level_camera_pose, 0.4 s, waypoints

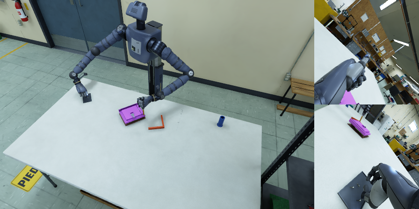R -667 1251 1336, 6 100 -7, 63 -9 -77, 4, tips 18 33 107, 18 61 108, 6 43 74, -10 40 66, -21 39 60. L -179 1068 1109, -99 -5 16, 16 3 99, 0, tips 65 -95 80, 22 -32 66, 5 -29 63, -11 -30 64, -28 -39 72. Base. Camera 2042, 0 71 70, 100 0 0
R333813584506600493563491423004t500500500i500500500m500500500r500500500l500500500 L455767527401495516516503599000t500500500i500500500m500500500r500500500l500500500 B500500500

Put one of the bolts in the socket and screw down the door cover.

R333814584506600493563491423004 L456769527401495516515502599000t498499500i500497496m501496495r500498496l500501498
